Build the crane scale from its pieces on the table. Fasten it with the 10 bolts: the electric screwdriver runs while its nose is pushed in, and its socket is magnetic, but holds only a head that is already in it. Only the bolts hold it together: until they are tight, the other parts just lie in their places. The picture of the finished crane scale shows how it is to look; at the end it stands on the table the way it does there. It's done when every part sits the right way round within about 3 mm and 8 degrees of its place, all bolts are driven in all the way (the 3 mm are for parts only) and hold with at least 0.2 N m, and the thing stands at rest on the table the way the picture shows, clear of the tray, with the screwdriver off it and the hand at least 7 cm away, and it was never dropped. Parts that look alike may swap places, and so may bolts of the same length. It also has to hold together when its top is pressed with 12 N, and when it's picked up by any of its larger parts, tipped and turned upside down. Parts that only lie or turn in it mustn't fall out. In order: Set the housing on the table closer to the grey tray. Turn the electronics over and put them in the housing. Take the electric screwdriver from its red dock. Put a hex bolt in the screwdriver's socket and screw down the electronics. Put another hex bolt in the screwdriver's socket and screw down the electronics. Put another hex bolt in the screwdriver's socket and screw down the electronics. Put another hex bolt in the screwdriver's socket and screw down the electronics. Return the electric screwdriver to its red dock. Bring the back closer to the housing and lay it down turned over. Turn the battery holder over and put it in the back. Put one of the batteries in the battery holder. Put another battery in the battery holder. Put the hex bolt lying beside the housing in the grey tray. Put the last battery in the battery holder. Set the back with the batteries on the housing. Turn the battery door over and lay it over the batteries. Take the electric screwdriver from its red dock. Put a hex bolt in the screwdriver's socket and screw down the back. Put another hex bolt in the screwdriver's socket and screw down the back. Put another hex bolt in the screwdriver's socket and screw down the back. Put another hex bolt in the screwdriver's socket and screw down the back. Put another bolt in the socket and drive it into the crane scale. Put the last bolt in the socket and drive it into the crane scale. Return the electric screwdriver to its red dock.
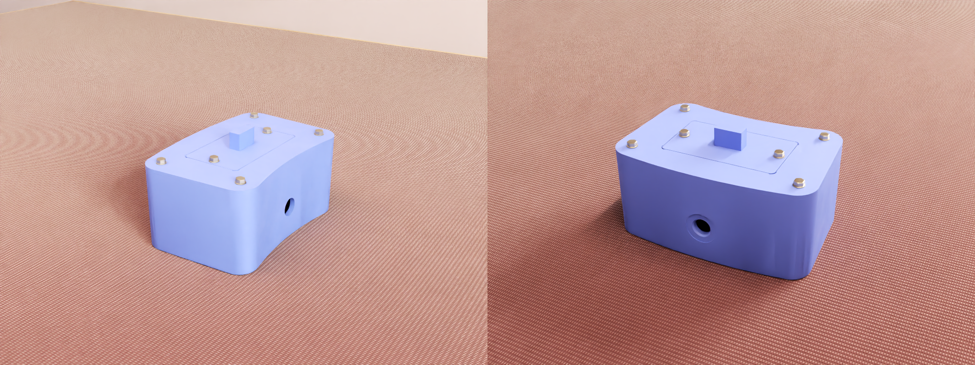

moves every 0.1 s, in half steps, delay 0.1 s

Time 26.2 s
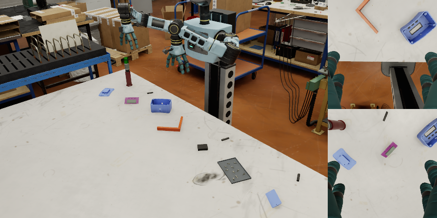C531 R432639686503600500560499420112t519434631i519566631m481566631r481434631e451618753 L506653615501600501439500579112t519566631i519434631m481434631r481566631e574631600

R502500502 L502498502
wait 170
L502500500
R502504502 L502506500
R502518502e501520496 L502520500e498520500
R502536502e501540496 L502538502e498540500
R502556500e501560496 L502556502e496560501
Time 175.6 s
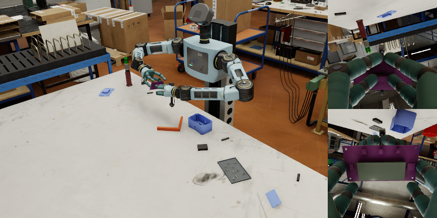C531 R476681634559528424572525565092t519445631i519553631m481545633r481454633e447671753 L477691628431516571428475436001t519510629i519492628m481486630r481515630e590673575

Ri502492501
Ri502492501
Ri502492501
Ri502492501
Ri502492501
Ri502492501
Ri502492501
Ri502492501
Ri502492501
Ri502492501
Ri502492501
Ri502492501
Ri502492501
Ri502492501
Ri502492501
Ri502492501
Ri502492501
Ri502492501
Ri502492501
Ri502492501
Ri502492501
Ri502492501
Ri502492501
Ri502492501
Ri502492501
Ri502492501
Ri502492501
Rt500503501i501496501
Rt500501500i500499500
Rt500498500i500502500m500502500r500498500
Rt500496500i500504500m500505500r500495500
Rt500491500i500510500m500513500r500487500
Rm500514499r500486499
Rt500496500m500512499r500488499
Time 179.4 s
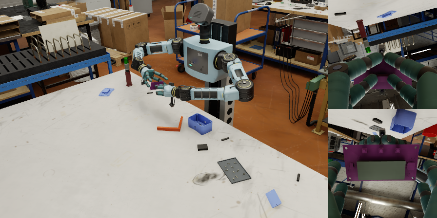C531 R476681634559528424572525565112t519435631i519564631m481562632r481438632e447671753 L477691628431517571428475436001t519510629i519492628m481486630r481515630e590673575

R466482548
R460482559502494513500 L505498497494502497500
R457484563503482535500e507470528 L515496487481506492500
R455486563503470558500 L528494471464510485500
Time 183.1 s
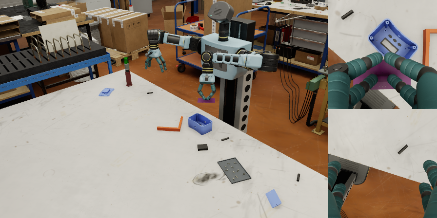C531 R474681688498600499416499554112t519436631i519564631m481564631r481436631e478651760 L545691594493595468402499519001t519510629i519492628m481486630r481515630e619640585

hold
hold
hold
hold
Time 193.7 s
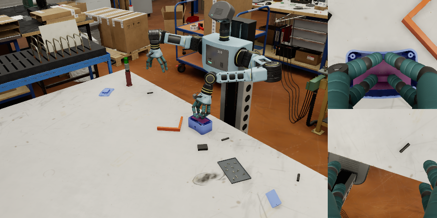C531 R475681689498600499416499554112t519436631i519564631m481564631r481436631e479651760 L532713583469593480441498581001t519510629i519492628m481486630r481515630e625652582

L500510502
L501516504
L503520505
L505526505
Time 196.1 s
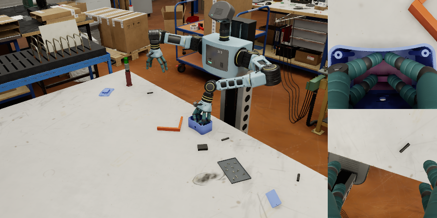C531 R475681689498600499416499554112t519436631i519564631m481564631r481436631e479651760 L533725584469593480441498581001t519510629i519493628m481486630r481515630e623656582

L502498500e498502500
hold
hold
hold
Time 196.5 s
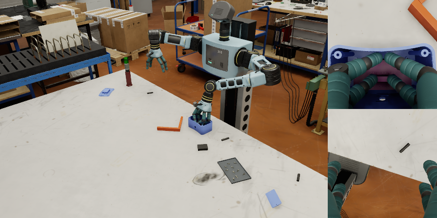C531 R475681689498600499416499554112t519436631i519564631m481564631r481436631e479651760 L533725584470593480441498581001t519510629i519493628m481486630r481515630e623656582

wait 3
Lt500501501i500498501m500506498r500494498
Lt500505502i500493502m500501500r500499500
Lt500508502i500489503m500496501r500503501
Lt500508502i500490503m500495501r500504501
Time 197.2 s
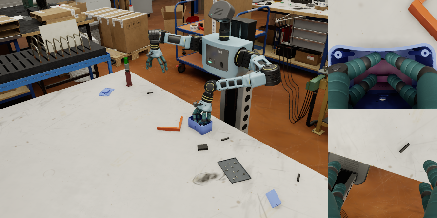C531 R475681689498600499416499554112t519436631i519564631m481564631r481436631e479651760 L533725584470593480441498581007t519513630i519489629m481485631r481516631e623656582

Li500493501m500495500r500504500
Lr500503500
Lt500501500i500498500m500496500r500501500
hold
hold
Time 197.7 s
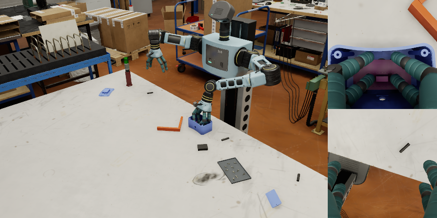C531 R474681689498600499416499554112t519436631i519564631m481564631r481436631e480651760 L533725584470593480441499581022t519519631i519481631m481480631r481520631e623656582

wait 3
Lm500499500
hold
hold
L502496500
L502484500
L502476502503500496500
L502476502511500488500m500501500
L501482504517498475500t500494500i500505500m500509500r500495500
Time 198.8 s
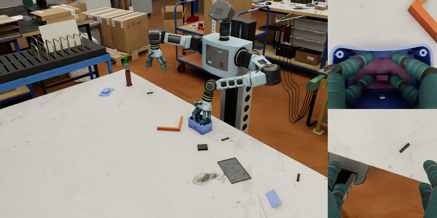C531 R475681689498600499416499554112t519436631i519564631m481564631r481436631e479651760 L533724584470593480441498581023t519519631i519481631m481479631r481520631e624656582

L503488505523498466500m500510500
L503492505526498462500t500494500i500505500m500505500r500495500
L505498505528498461500t500496500i500505500m500504500r500495500
L503504505525498466500t500497499i500503499m500503499r500497499
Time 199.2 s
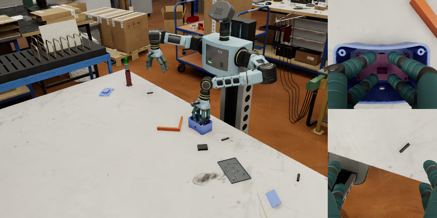C531 R474681689498600499416499554112t519436631i519564631m481564631r481436631e480651760 L533721584485598490440499580013t519514631i519485631m481487631r481515631e617654582

L503512505517498477500t500492497i500511496m500512496r500489496
L503522505t500488495i500517492m500518492r500482492
L503528505r500485493
L504528503t500505502i500495503m500494502r500504502
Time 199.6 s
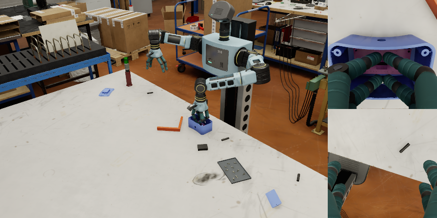C531 R474681689498600499416499554112t519436631i519564631m481564631r481436631e479651760 L534723585501600501439500580000t519506629i519494628m481495629r481507629e610654582

hold
hold
L502502500
Lm500499501r500501501
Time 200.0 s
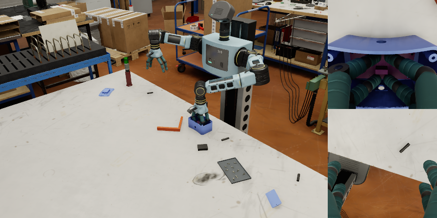C531 R475681689498600499416499554112t519436631i519564631m481564631r481436631e479651760 L534727585501600501439500579004t519511631i519490631m481490630r481510630e609655582

L502500500
hold
hold
L502502500
L502504500
L502498500
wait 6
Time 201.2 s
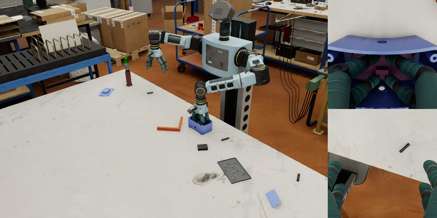C531 R475681689498600499416499554112t519436631i519564631m481564631r481436631e479651760 L534727585501600501439500579006t519511631i519489631m481489631r481511631e609655582

L500500500
hold
L500502500
L500502500
L500504500
L498504498
L496502497
L496502497
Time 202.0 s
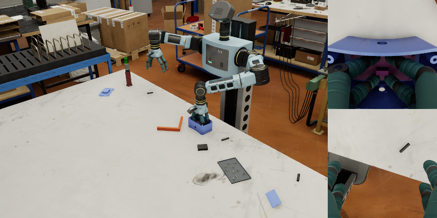C531 R475681689498600499416499554112t519436631i519564631m481564631r481436631e479651760 L534727585501600501439500579005t519511631i519489631m481489631r481511631e609655582

L496502497
L498502498
L501500496
L502500498500498500500
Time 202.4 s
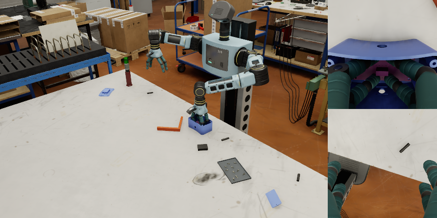C531 R475681689498600499416499554112t519436631i519564631m481564631r481436631e479651760 L533727584501600501439500579006t519511631i519489631m481489631r481511631e608656582

L504500501500496500500r500501500
L504500503
L503500505
L501502504500502500500
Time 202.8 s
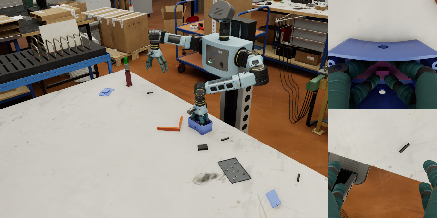C531 R474681689498600499416499554112t519436631i519564631m481564631r481436631e479651760 L533728584501600501438500579006t519511631i519489631m481489631r481511631e609656582

L499502504500504500500
L497504504500506500500
L496504501500506500500
L496502499
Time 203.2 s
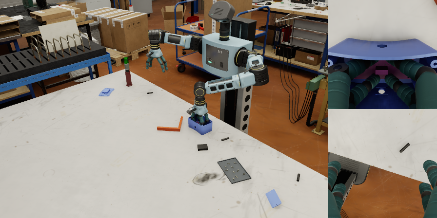C531 R475681689498600499416499554112t519436631i519564631m481564631r481436631e479651760 L533728584501600501439500579006t519511631i519489631m481489631r481511631e608656582

L498502498
L501502496500498500500
L503502494500494500500
L505502497500492500500
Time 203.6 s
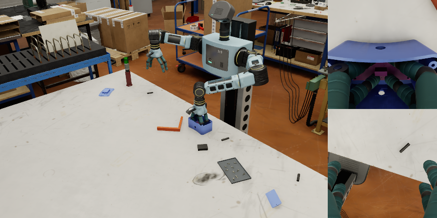C531 R475681689498600499416499554112t519436631i519564631m481564631r481436631e479651760 L533728584501600501441500581006t519511631i519489631m481489631r481511631e608656582

L506502499
L508502502
L507502503500500500500r500499500
L505502505500504500500
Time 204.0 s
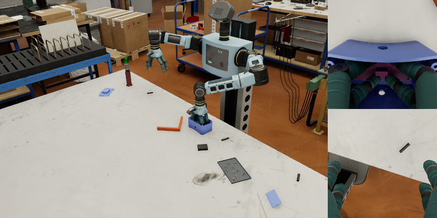C531 R474681689498600499416499554112t519436631i519564631m481564631r481436631e480651760 L533728584501600501438500579005t519511631i519490631m481489631r481512631e608656582

L501502506500506500500
L497500506500506500500
L495502503
L496502499
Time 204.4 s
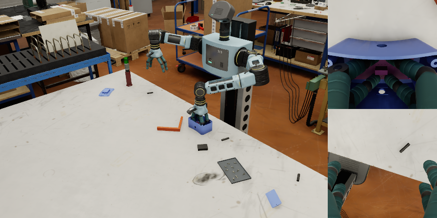C531 R475681689498600499416499554112t519436631i519564631m481564631r481436631e479651760 L533728584501600501440500580006t519511631i519489631m481489631r481511631e609656582

L496502497
L497502495500496500500
L501502494500494500500
L503502494500494500500
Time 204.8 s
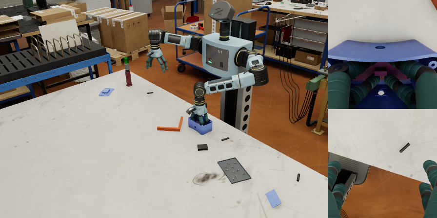C531 R475681689498600499416499554112t519436631i519564631m481564631r481436631e480651760 L533728584501600501440500580005t519511631i519489631m481489631r481511631e608656582

L507502495
L504502499t500500501
L504502503500502500500i500498501
hold
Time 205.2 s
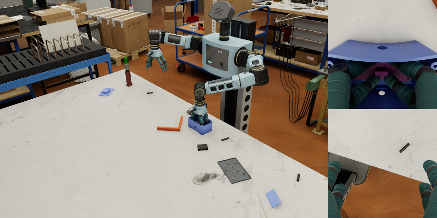C531 R474681689498600499416499554112t519436631i519564631m481564631r481436631e479651760 L533728584501600501438500579005t519511631i519490631m481489631r481511631e608656582

hold
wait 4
Lt500501500i500499500
L502490500
L502470500
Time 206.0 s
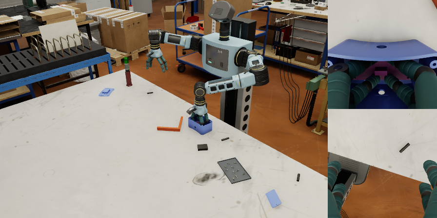C531 R475681689498600499416499554112t519436631i519564631m481564631r481436631e479651760 L533728584500600501439499579006t519511632i519489631m481489631r481511631e609656582

L500448502i500501500
L499430504t500501500i500500499m500499500r500501500
L499430504494500509500t500512500i500488500m500487500r500513500
L500438502481500523500t500510500i500490500m500490500r500510500
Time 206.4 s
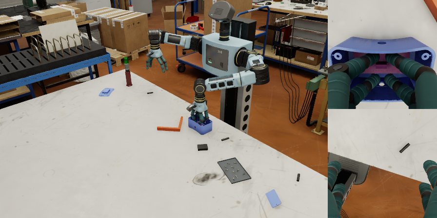C531 R475681689498600499416499554112t519436631i519564631m481564631r481436631e480651760 L533721584500600501439499579007t519511631i519489631m481489631r481511631e609654582

L500450500473500535500t500510500i500489501m500490500r500511500
L500456498467500543500t500512500i500488500m500488500r500512500
L500458500465500544500i500490500m500489500r500511500
L500460500467500543500t500518500i500480500m500480500r500519500
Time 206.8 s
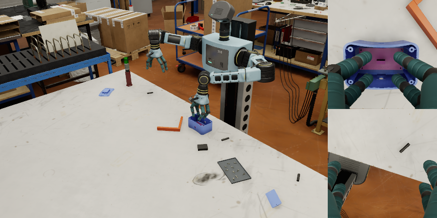C531 R474681689498600499416499554112t519436631i519564631m481564631r481436631e480651760 L532713584488599491439500579028t519523632i519478631m481478631r481522631e617652582

L500468502473502533500t500519500i500479500m500479500r500520500
L500478502484500521500t500515499
Li500491499m500491499
hold
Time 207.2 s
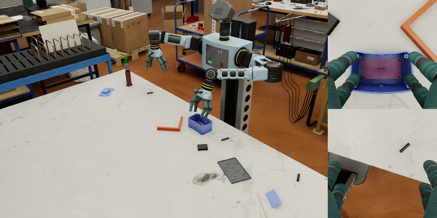C531 R475681689498600499416499554112t519436631i519564631m481564631r481436631e479651760 L532707583466590474439500580074t519546632i519455632m481455632r481544632e626653582

Lt500501500
hold
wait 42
R502492502 L502494500
R504480503 L502482498
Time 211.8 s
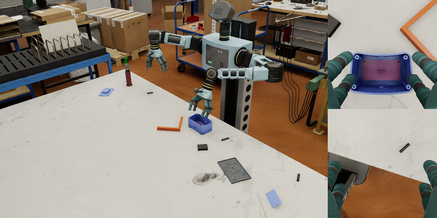C531 R475681689498600499416499554112t519436631i519564631m481564631r481436631e479651760 L532706583465590473439500579080t519548631i519452631m481452631r481547631e627653582

R504462503e503476494 L502468498
R506444503e505462493 L502460498
R504438501e510454492 L502462500
R504442503e509454494 L502474500e500488502
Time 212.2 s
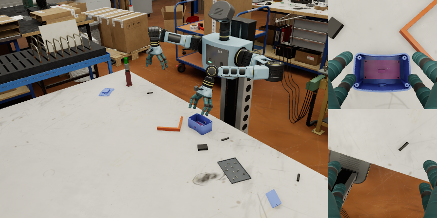C531 R475675689498600499416499554112t519436631i519564631m481564631r481436631e480648760 L532702583465590473439500579080t519548631i519452631m481452631r481547631e627652583

R502456502
L502494500
hold
hold
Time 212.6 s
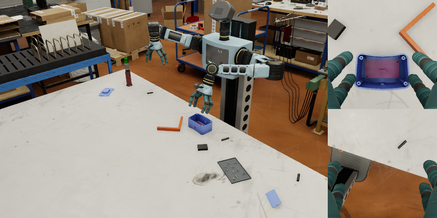C531 R475669689498600499416499554112t519436631i519564631m481564631r481436631e481642759 L532700583465590473439500579080t519548631i519452631m481452631r481547631e627650583

hold
R502498500
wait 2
B500495500
B500486500
B500475500
